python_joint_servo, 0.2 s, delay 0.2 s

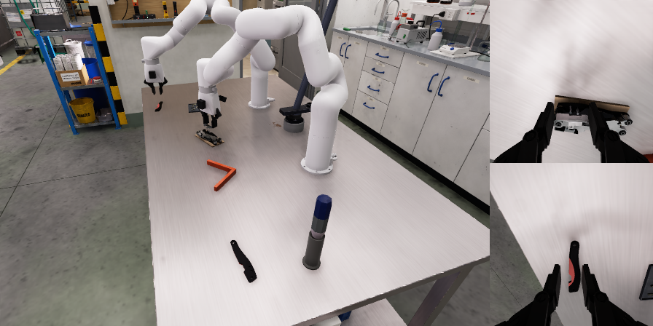R joints 0 34 -24 97 17 52 -107, 611 -535 85, 0 0 -100, -97 25 0, 30. L joints 49 24 1 114 1 41 81, 402 -75 65, -1 -1 -100, -53 85 -1, 47. Camera 621 1123 645, -26 -79 -56, -95 31 0
right.servo_j([0.000, 0.597, -0.423, 1.700, 0.291, 0.911, -1.865])
right.gripper.move(0.030)
left.servo_j([0.857, 0.415, 0.009, 1.997, 0.014, 0.721, 1.415])
left.gripper.move(0.047)

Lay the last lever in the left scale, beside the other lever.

right.servo_j([0.000, 0.596, -0.423, 1.700, 0.292, 0.912, -1.864])
left.servo_j([0.859, 0.420, 0.010, 1.999, 0.014, 0.714, 1.418])
left.gripper.move(0.036)
